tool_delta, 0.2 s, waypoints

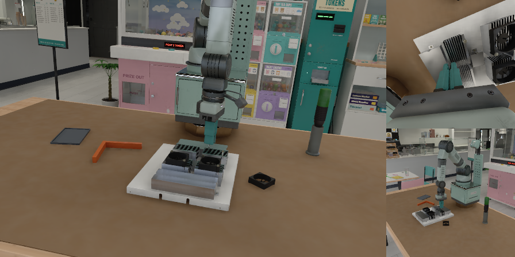R 75 340 885, 0 100 0, -37 0 -93, 6. Camera 428, 2 33 94, 100 -7 0

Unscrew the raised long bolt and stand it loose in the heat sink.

R500500500500500500494
